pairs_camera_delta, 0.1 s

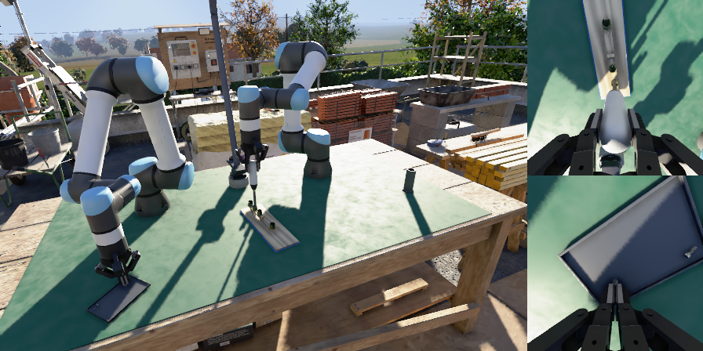R -428 312 903, 5 90 43, -86 26 -44, 2. L -43 -37 1145, 4 91 41, -94 18 -30, 31. Camera 676, -5 -90 -43

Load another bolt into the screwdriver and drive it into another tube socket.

R: position x=-1 y=-12 z=-6 rotation rx=+0.1 ry=+0.0 rz=+0.0 grip=-2 | L: position x=+0 y=-1 z=+0 rotation rx=-0.3 ry=+0.1 rz=-0.1 grip=-10
